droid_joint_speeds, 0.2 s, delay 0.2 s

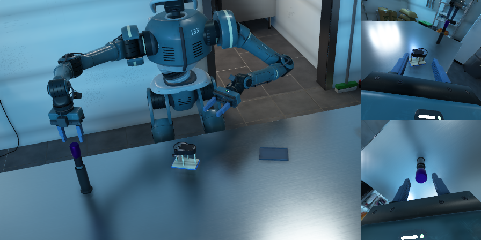R joints 101 56 -89 56 -90 101 -160, 534 -492 243, 0 0 -100, 34 94 0, 56. L joints 15 51 -40 134 -138 24 8, 405 53 167, 56 -80 -21, -82 -58 1, 60. Torso joints 341. Base. Camera 1921 -258 1130, -84 10 -54, 18 98 -10

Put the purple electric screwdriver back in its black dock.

[0.04, 0.09, 0.02, 0.14, 0.01, 0.06, 0.05, 0.49, 0.00, 0.00, 0.00, 0.00, 0.00, 0.00, 0.00, 0.46, 0.000, 0.000, 0.000, 0.00]
